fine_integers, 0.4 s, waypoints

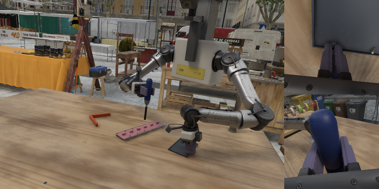R 513 40 235, 26 96 1, 96 -26 2, 32. L 491 308 22, -3 18 -98, -98 -19 0, 4. Base. Camera 1240 689 501, -69 -66 -28, -71 70 9
51259,3967,23506,-13864,-10828,-14230,3158,49092,30796,2174,-23224,19254,2158,400,0,0,0

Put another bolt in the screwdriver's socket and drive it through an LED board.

51298,3979,23562,-13874,-10831,-14229,18,49531,28846,2246,-23281,19282,2001,700,-1,3,-3
